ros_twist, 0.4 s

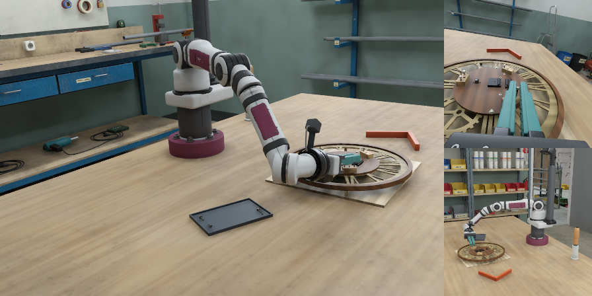R 503 14 66, 9 98 -19, 99 -8 7, 6. Camera 939 -892 428, -65 69 -31, 74 67 -6

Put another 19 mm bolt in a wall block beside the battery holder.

twist: {linear: {x: 0.000, y: 0.000, z: -0.006}, angular: {x: 0.00, y: 0.00, z: 0.00}}
gripper: {position: 0.000}
